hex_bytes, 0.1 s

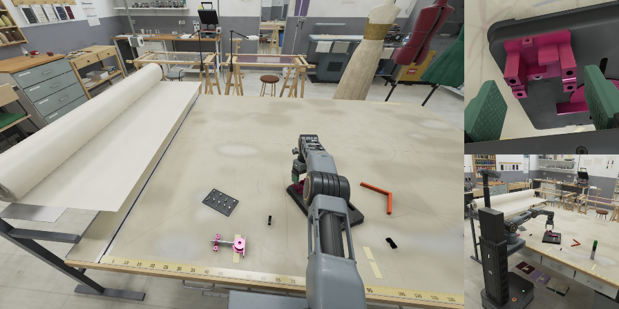R 337 654 602, 8 98 -19, 93 0 36, 79. Base. Camera 1502, 0 64 77, 100 0 0

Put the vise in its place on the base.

80080080080080080029E800800800
